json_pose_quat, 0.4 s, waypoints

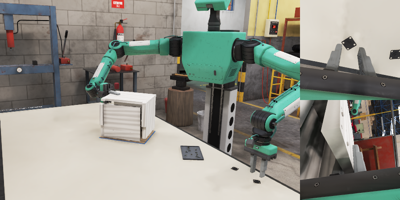R 581 -282 219, -2 100 -2, 1 2 100, 12. L 582 499 43, 0 0 -100, -30 -95 0, 32. Base. Camera 1601 790 559, -75 -62 -24, -64 77 2
{"right": {"position": [0.581, -0.282, 0.219], "rotation": [0.008, 0.003, -0.712, -0.702], "gripper": 0.012}, "left": {"position": [0.582, 0.499, 0.043], "rotation": [0.001, -0.988, 0.152, -0.001], "gripper": 0.032}, "base": [0.000, 0.000, 0.000]}

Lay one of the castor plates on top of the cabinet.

{"right": {"position": [0.581, -0.284, 0.217], "rotation": [0.010, 0.002, -0.703, -0.711], "gripper": 0.000}, "left": {"position": [0.581, 0.499, 0.043]}}
